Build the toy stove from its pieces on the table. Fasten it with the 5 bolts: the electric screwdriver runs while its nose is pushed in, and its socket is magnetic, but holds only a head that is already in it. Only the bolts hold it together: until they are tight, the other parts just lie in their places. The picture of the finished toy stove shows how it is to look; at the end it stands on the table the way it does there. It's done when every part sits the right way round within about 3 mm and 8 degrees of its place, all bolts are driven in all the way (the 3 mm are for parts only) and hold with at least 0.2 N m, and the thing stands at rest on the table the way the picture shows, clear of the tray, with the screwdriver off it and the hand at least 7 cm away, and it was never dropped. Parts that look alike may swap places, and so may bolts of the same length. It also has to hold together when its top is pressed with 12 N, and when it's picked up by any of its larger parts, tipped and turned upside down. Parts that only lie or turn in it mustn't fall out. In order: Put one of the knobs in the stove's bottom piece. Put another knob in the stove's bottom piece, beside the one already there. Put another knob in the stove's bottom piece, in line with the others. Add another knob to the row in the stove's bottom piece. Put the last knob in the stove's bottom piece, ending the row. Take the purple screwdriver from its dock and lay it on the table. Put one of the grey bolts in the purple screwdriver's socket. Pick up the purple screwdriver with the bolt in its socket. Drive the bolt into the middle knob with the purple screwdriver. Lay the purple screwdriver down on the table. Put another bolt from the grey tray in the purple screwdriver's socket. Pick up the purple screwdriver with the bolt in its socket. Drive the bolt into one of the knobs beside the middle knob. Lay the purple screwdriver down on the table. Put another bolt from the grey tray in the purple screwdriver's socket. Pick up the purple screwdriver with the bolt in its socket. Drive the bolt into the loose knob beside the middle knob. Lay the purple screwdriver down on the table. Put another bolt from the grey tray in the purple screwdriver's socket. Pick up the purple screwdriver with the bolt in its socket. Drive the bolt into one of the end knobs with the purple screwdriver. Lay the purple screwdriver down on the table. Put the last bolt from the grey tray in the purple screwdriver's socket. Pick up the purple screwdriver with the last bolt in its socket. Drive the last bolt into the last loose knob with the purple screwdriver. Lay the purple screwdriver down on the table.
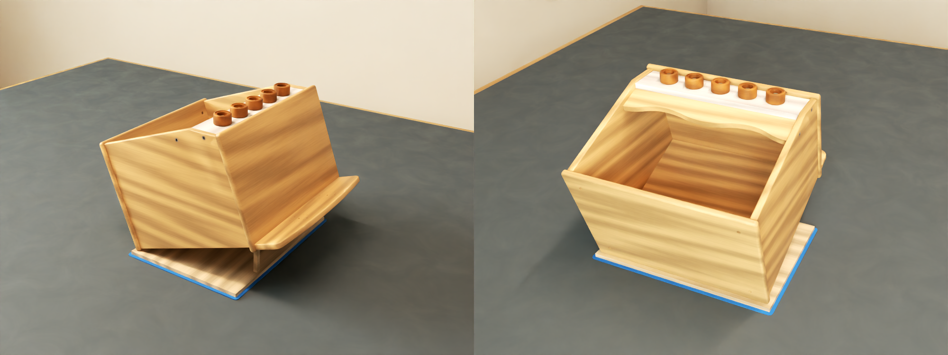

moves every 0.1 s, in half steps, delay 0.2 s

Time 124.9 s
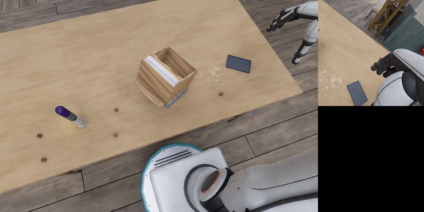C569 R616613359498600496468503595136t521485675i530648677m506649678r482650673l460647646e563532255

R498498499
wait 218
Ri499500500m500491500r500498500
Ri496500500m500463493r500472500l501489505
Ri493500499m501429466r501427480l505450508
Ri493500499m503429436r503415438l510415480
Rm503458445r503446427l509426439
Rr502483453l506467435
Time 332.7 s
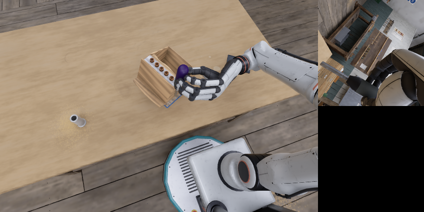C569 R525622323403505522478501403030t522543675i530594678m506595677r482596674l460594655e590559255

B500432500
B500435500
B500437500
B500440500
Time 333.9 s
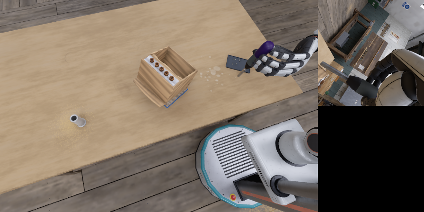C569 R596621347403505522478501402030t522543675i530594678m506595677r482596674l460594655e661559279

B500486500
B500491500
hold
hold
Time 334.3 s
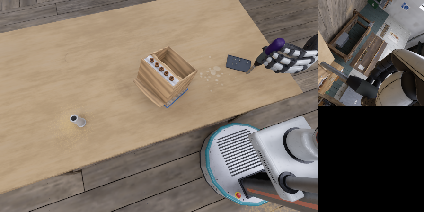C569 R605621350403505522478501402030t522543675i530594678m506595677r482596673l460594655e670559282

hold
Ri499485495
hold
hold
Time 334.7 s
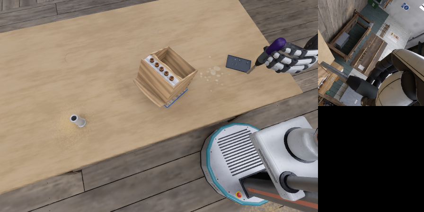C569 R606622350403505522478501402030t522543675i530594678m506595677r482596673l460594655e671559283

Ri499485496
hold
hold
hold
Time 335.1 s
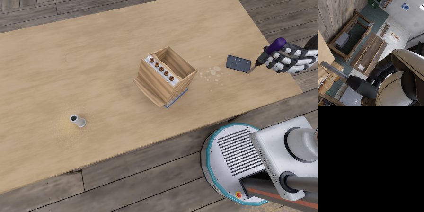C569 R606622350403505522478501402030t522543675i530594677m506595677r482596673l460594655e671559283

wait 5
Rr501497500
hold
hold
Rr500496499
hold
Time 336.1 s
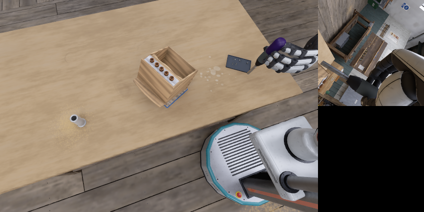C569 R606622350403505522478501402030t522543675i529594677m506595677r483596674l460594655e671559283

hold
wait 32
R501498498
R493494489498500499500
R483490475494500498500
